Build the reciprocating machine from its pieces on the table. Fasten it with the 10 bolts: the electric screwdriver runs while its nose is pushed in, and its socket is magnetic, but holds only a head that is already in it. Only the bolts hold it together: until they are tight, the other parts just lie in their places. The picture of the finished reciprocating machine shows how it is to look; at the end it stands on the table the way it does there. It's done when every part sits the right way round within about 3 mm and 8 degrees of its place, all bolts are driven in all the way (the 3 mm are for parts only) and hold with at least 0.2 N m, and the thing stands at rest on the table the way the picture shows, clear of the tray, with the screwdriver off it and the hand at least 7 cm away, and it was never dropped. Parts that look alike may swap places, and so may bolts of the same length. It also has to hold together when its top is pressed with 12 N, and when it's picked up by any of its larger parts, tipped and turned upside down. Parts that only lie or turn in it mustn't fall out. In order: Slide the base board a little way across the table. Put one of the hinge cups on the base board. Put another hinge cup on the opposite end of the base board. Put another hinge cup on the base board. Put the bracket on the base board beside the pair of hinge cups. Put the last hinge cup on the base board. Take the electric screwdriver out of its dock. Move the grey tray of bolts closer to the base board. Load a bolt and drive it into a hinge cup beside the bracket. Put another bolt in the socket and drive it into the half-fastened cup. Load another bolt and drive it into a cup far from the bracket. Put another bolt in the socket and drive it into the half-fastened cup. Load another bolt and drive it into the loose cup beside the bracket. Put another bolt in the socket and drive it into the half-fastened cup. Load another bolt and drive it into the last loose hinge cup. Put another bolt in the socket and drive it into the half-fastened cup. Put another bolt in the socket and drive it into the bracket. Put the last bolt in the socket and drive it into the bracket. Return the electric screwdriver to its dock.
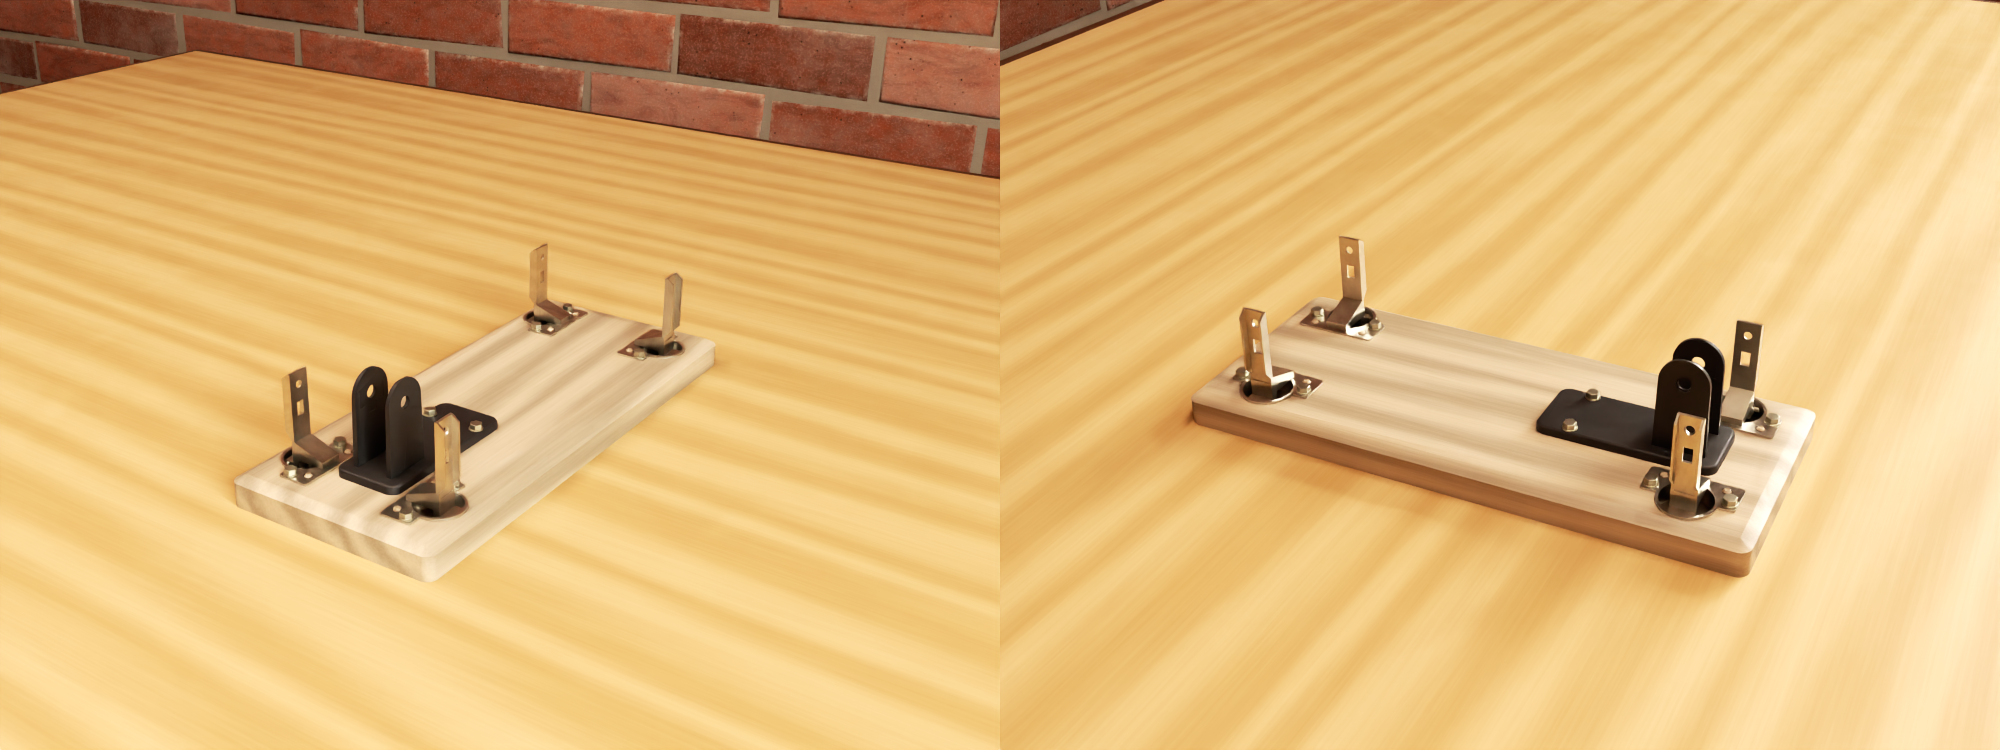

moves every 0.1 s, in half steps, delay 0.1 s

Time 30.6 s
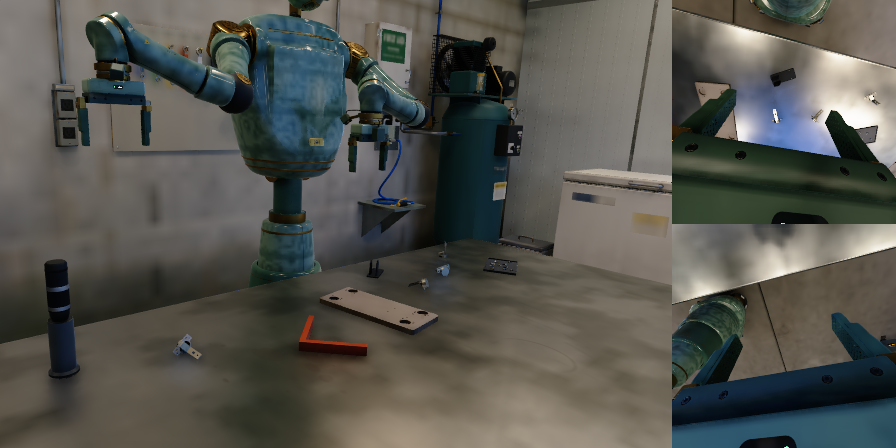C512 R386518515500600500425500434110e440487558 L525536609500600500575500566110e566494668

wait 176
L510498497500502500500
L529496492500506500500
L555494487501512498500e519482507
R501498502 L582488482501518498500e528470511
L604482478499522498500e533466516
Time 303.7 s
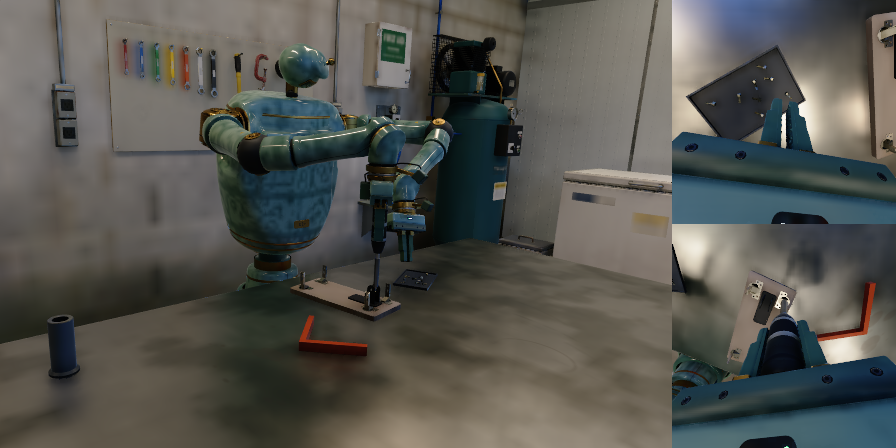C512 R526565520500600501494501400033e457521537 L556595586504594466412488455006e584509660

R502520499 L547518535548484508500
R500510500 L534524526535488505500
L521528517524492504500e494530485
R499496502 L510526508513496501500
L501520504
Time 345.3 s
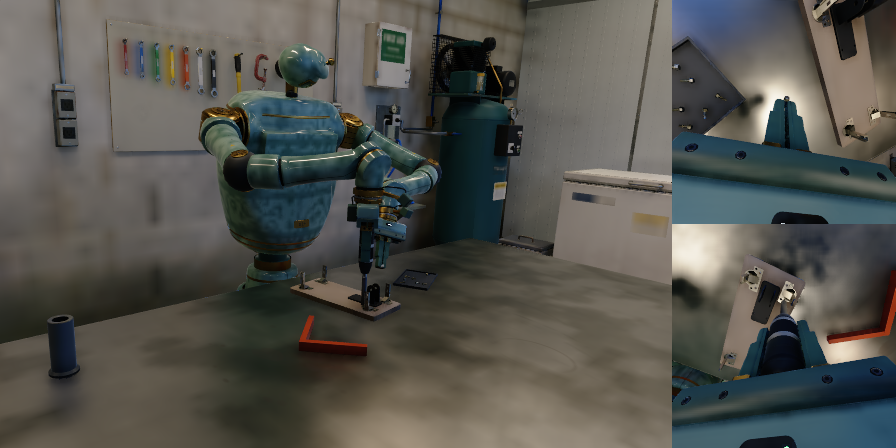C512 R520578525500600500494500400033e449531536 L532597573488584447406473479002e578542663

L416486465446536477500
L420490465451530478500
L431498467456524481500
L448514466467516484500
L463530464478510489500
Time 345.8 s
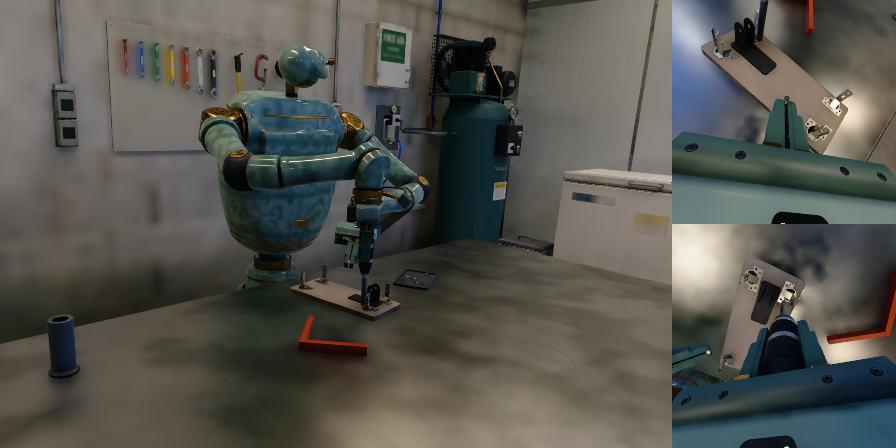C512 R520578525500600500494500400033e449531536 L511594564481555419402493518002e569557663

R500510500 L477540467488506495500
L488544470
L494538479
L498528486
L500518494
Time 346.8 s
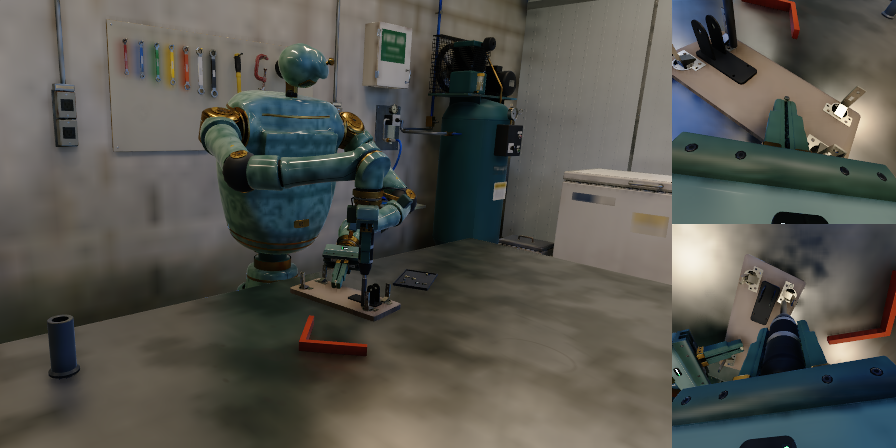C512 R520579525500600500494500400033e449531536 L505604554479546414403500524002e559565658

hold
hold
hold
hold
hold
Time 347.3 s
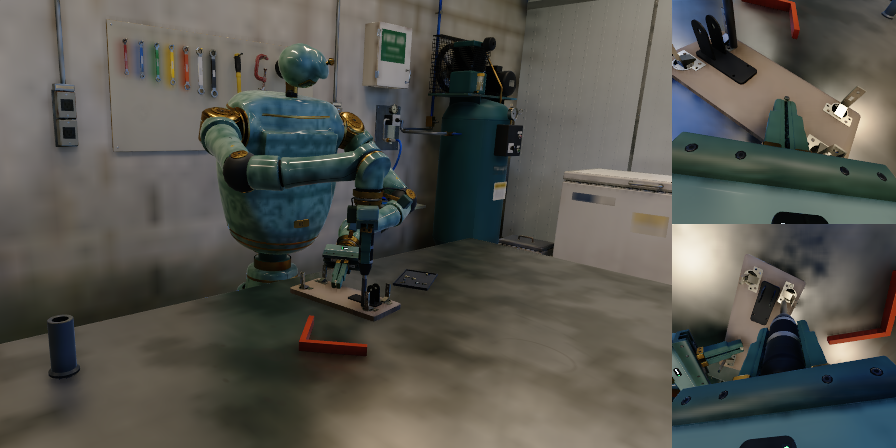C512 R520579525500600500494500400033e449531536 L505604554479546414403500524002e559565658

hold
hold
hold
hold
hold
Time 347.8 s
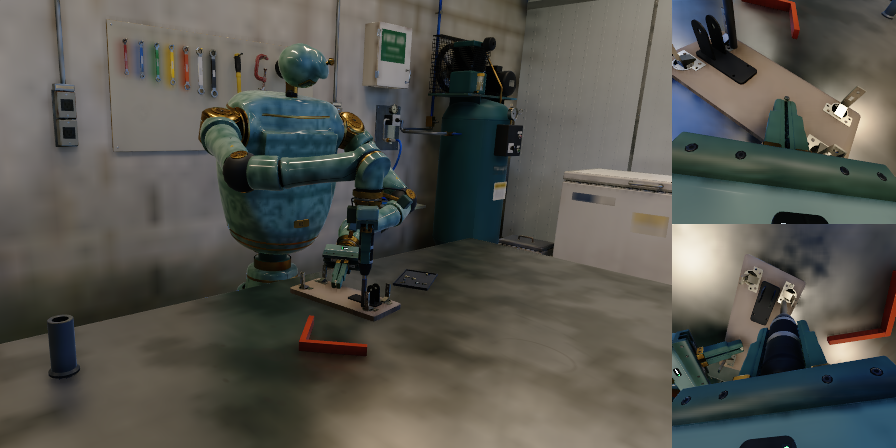C512 R520579525500600500495500400033e449531536 L505604554479546414403500524002e559565658

hold
hold
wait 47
R498504501
R498496501
R499484498
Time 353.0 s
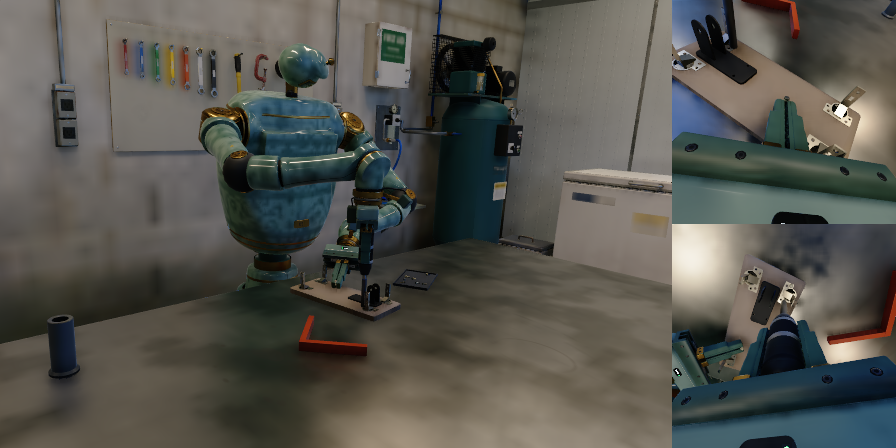C512 R520578525500600500494500400033e449531536 L505604554479546414403500524002e559565658

R499466498 L502510499
R498442501 L503506503
R499430502 L505498509
R502424514 L507484517
R504426530 L510468520498498501500
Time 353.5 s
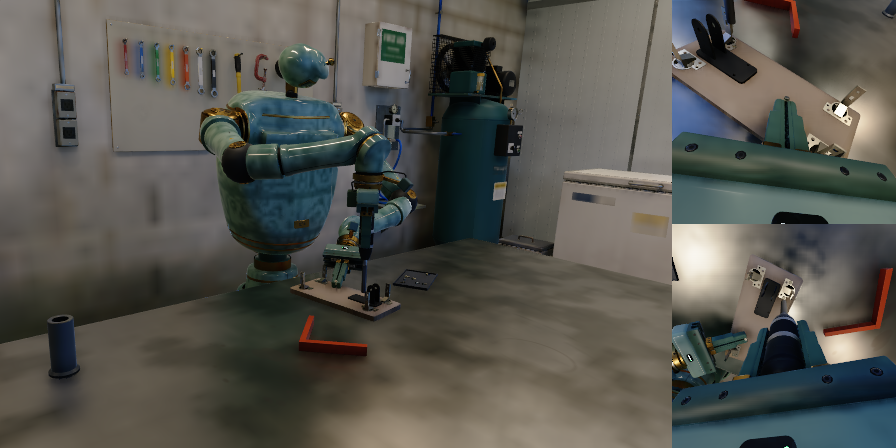C512 R520568525500600500494500400033e449524534 L505604555479547414403500524002e560565659

R506436552 L518460520492492500500
R509448572 L531456515485484500500
R513462588e521472509 L545458507478476502500
R513472594 L556464500471470501500
R511476588 L560470499469468500500
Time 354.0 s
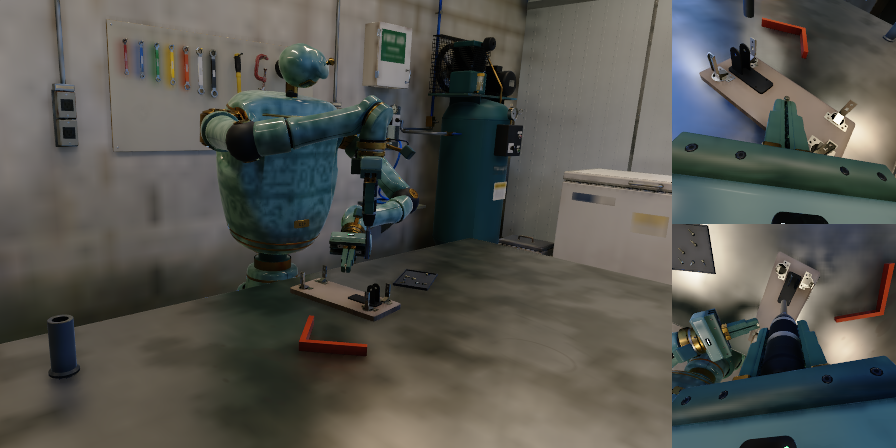C512 R522552541500600500494500400033e452513534 L512594559488538408401501513002e561566667

R509480572 L555476498469470502500
R505484550 L541482497478478502500
R502488532 L525490500485486500500
R500494516 L513496501492492500500
hold
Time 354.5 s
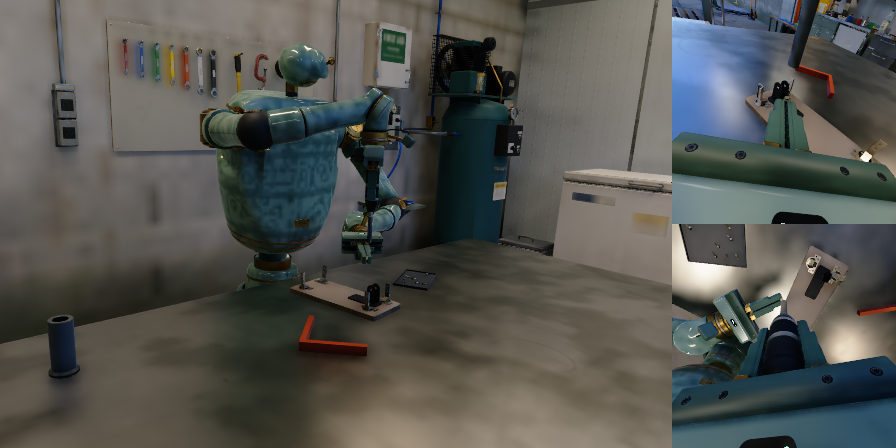C512 R524547558500600500494500400033e457508537 L525588558509517402400500491002e552575677

hold
hold
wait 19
R499500502
R501508502
R501516502
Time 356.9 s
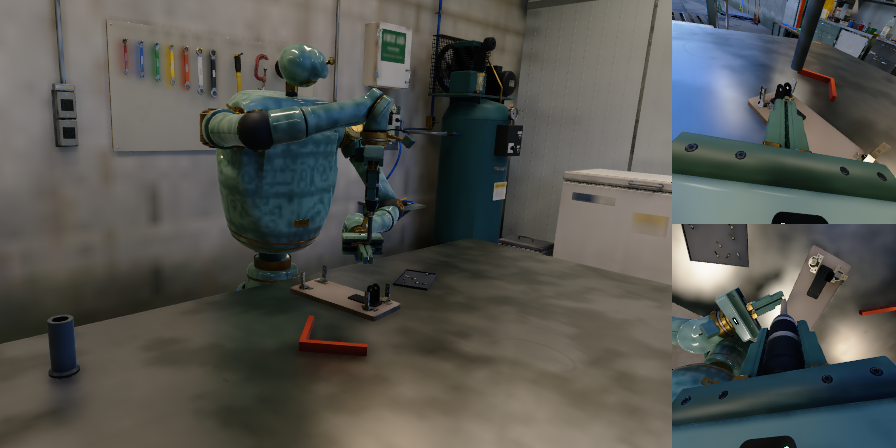C512 R525548558500600500494500400033e457508537 L525588558511516402401500489002e551576677

R501524502
R499528502
R498520501
R498510501e500516500
R500504500
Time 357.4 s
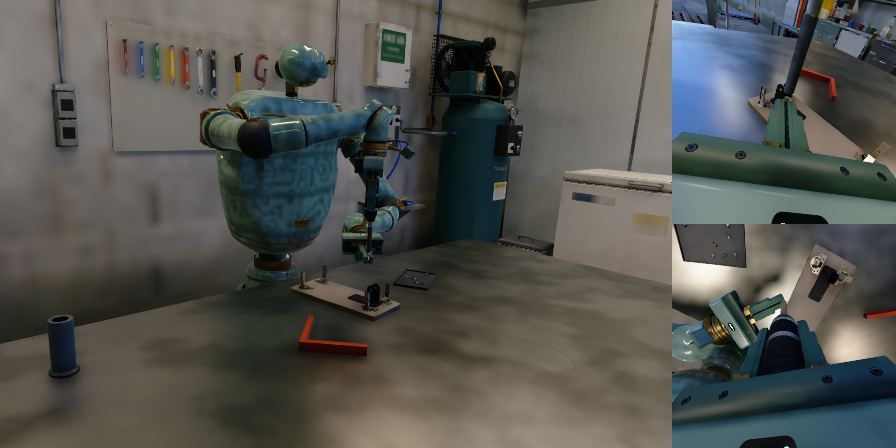C512 R525555558500600500494500400033e457513537 L525588558510516402401500489002e551576677

R500506500
R498506501
R498508501 L498498501
R499510502
R499512502
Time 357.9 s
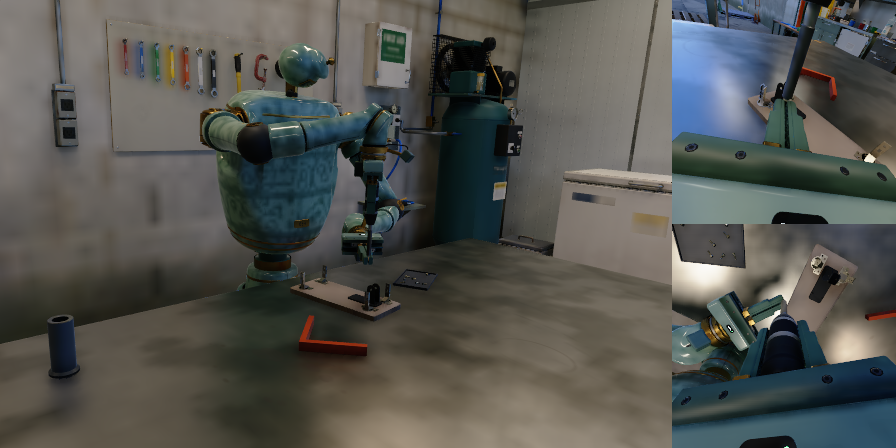C512 R525557558500600500494500400033e457515537 L525588558511517402401500489002e551576677

R499512502
R500510500
R500510500
R501504502
R501498502
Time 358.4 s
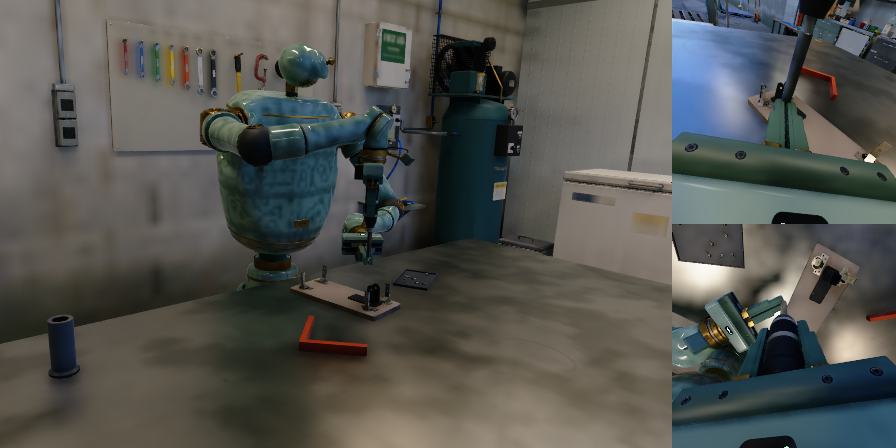C512 R525558558500600500495500400033e457516537 L525588558510517402401500489002e551576677

R501496502
R499494502
R499494502
hold
hold
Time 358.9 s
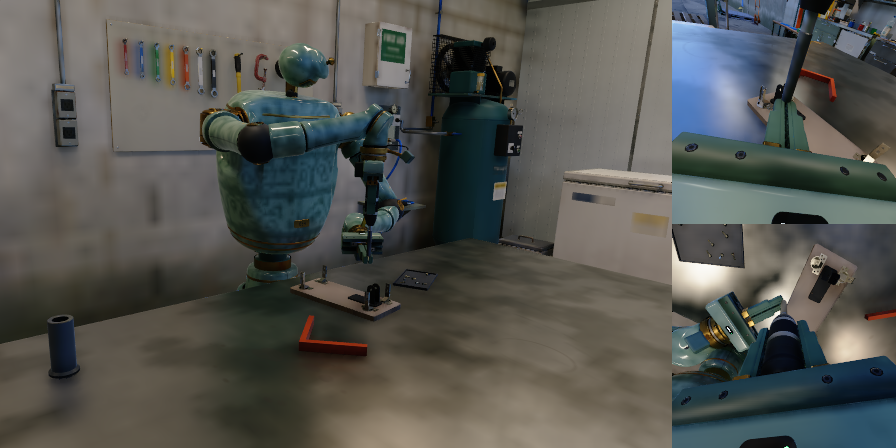C512 R525557558500600500494500400033e457515537 L525588558511516402401500489002e551576677

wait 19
L500498500500500500515
L500498500500500500510
hold
hold
R498494501
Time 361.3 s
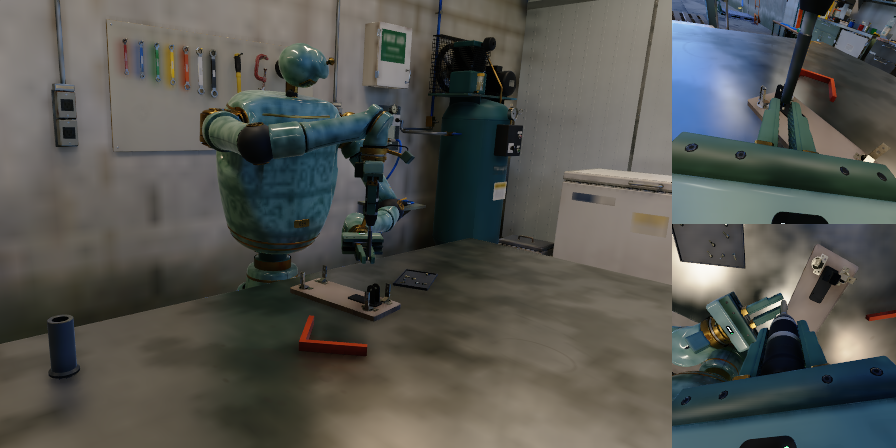C512 R525557558500600500494500400033e457515537 L525588558511516402401500489012e551576677

R498488501
R496482501 L499500504
R487476499 L497498513
R472478497 L499498521505498503503
R455486493 L505500528511496511500
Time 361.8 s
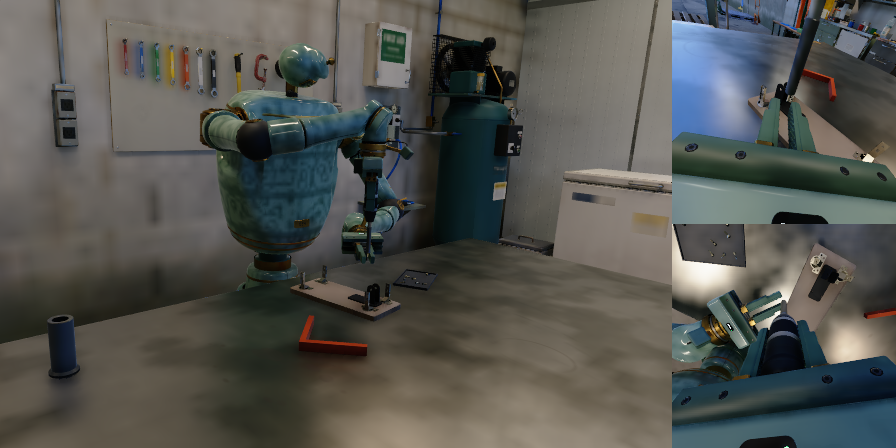C512 R523553558500600500494500400033e454512535 L525588560511517402401499489014e552576679

R435498490 L512502528520494520495
R418510487e426514472 L519506526529492530500
R407520484 L525510524537488538500
R404526482 L528514519544482540500
R413530484 L529514517546478541500
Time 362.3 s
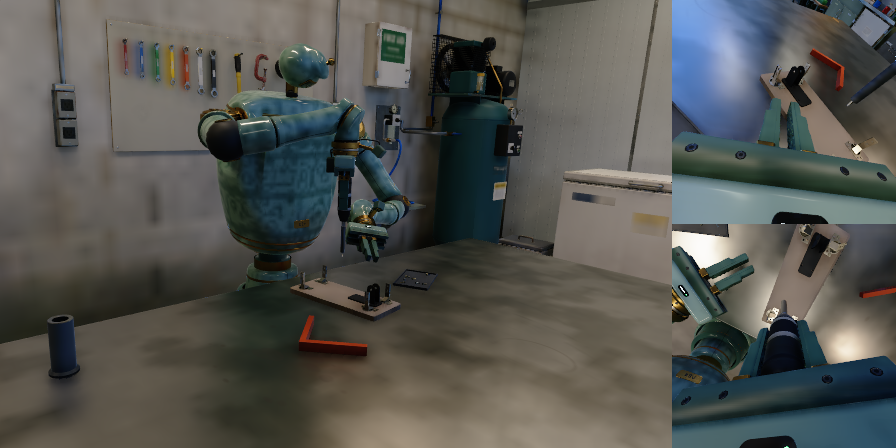C512 R502556554501600500494500400033e433515529 L530590567511544411405478478010e558572679

R428536488 L530512519548476541500
R450540491 L530512521548472539503
R472544495 L528512519549468535503
R485538500501500502500e485534506 L528512519550466532495
R494528502 L530508521550462530500
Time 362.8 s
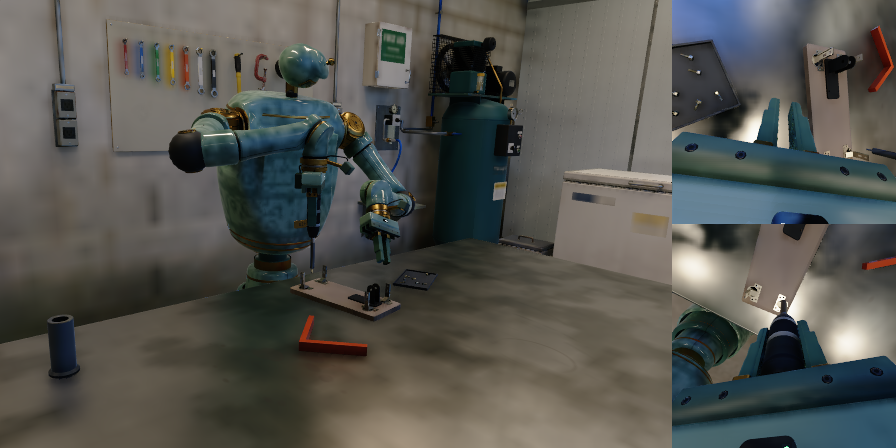C512 R489566552500600500494500400033e421521528 L537593572508578438424464446013e560569671

R498514501 L533506522550460524500
R501504502 L533506524551460520500
L531508523548460516500
L526514518542464511500
L520520513533472508500
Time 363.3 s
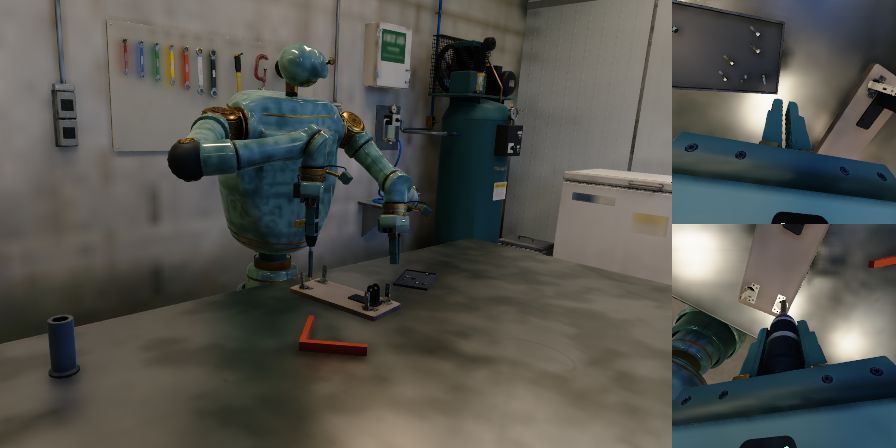C512 R488570552500600500494500400033e420525529 L546596579502599485460487409006e562559654

R498498501 L511526511522482504500
L506528507513488503500
L503524503
L501514502
hold
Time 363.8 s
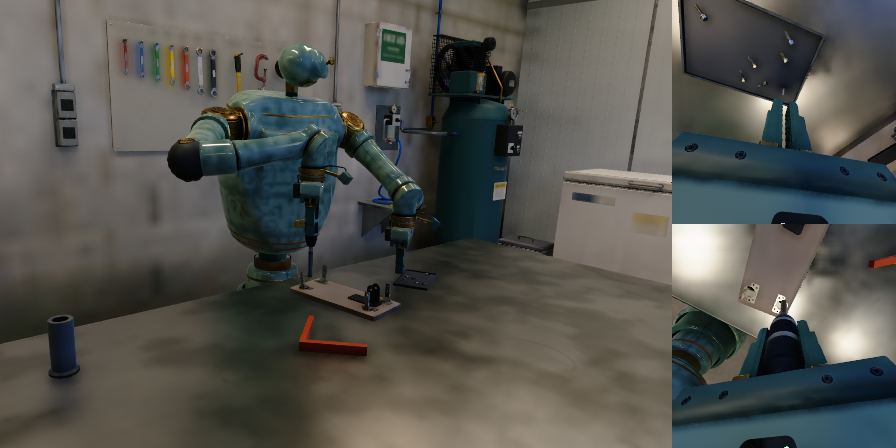C512 R488570552500600500494500400033e420525529 L549602581499600500473500404006e561558651

hold
hold
L501500502
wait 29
R501500502 L500504500500496500500
R501506502 L500510500500492500500
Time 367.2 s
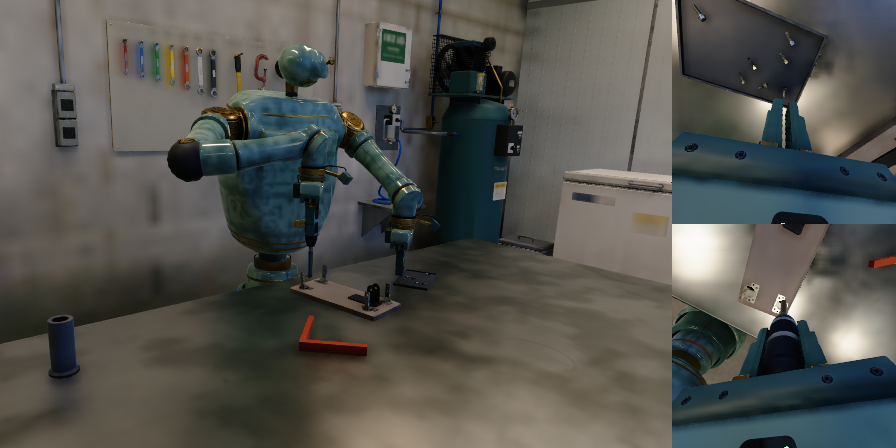C512 R488570552500600500494500400033e420525529 L549604581499600500474500403006e561559651

R499512502 L502516499500488500500
R499514502 L502520501500486500500
R499512502 L501520502500490500500
R501508502 L500516500
R501504502 L500510500
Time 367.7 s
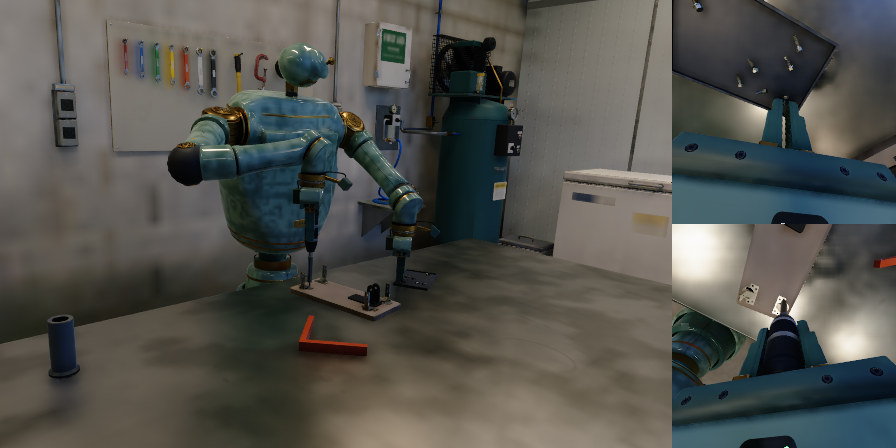C512 R488574552500600500494500400033e420528529 L549609581499600500482500402006e559561652

R501502502 L498506501
R500502500 L498504501
R500502500 L498502501500500500494
R500502500
R501502502
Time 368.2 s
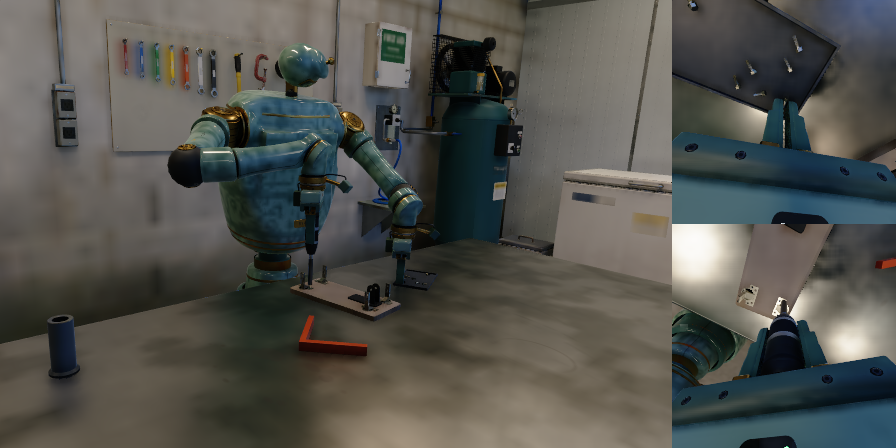C512 R488575552500600500494500400033e420528530 L549610581500600500482500402002e559561652

hold
hold
hold
hold
hold
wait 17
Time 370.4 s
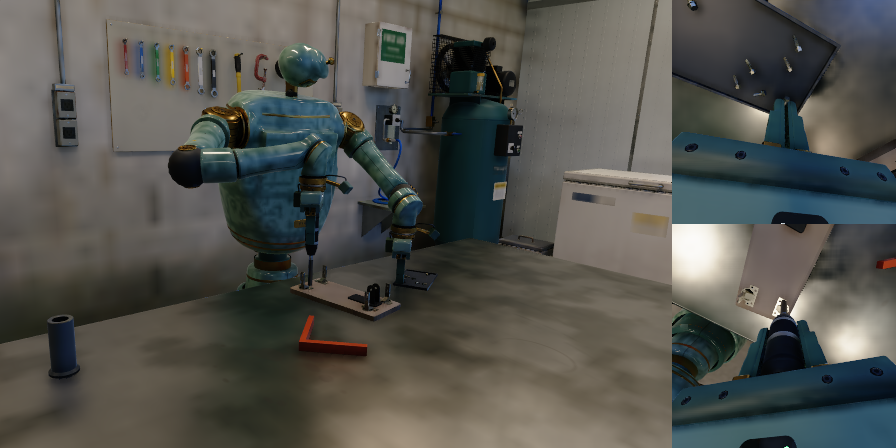C512 R488576552499600500494500400033e420529530 L549610581500600500482500402002e559561652

hold
R498500501 L499496502e496506501
R498502501 L499488502
R500504500 L496478499496502501500
R501506502 L488466495492510500500
R501508502 L478464489485522500500
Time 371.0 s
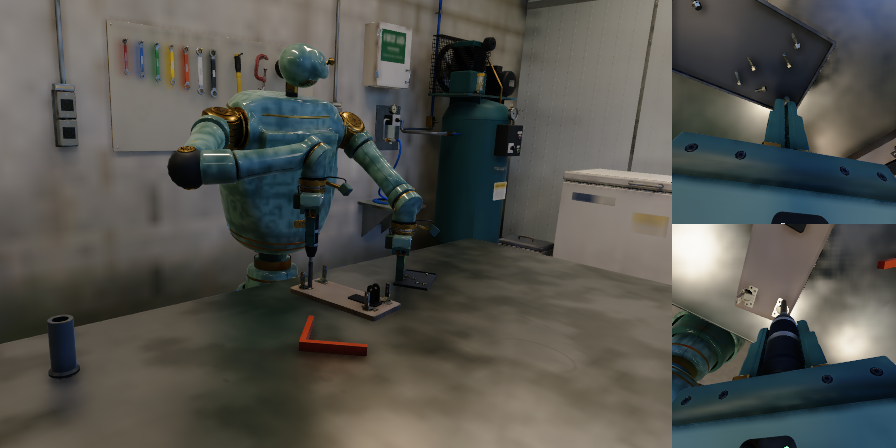C512 R488577552499600500494500400033e420529530 L548606580499600498481498402002e559561652

R500512500 L466468480478534502500
R500512500 L455476473469546500500
L448484466462556498500
R498508501 L445484463457562493500
L440484462453562488500
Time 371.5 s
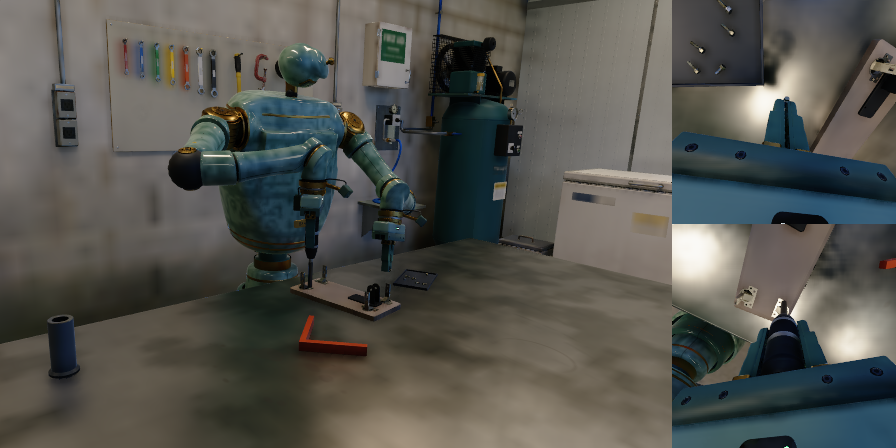C512 R488578552499600500494500400033e420530530 L537599573494596472443474422002e558564655

L440484462450558484500
R499508502 L440484460449556480500
L440486462450554476500
L439486465449552470500
L441484466448548466500e485520521
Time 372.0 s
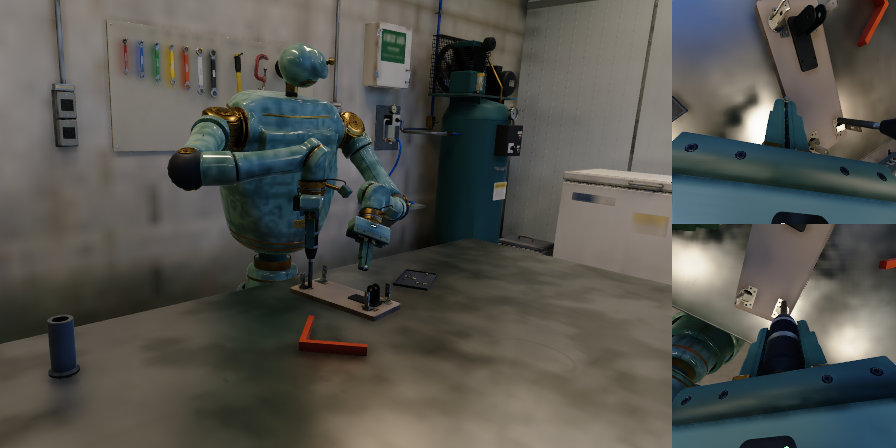C512 R488578552500600500494500400033e420530530 L521595563486577438408466479002e554570662

R501508502 L442486468448542466500
L447496473452536467500
L456512481462528473500
R498508501 L470528487474518480500
L483544492484510488500
